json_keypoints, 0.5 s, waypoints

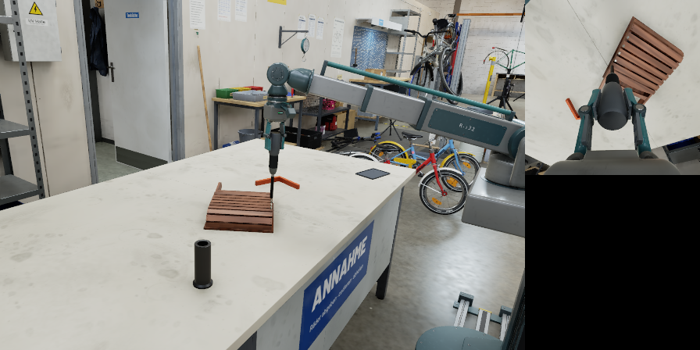R 722 328 241, 0 1 -100, 47 88 1, 36. Base. Camera 84 1383 540, 51 -80 -31, -83 -55 4
{"arm": {"points": [722.6, 326.4, 361.4, 709.1, 302.8, 241.1, 735.7, 352.6, 241.7]}, "base": [0.0, 0.0, 0.000]}

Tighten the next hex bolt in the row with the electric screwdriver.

{"arm": {"points": [722.7, 326.5, 365.0, 711.6, 307.0, 244.8, 733.4, 348.3, 245.2]}, "base": [0.0, -0.2, 0.000]}
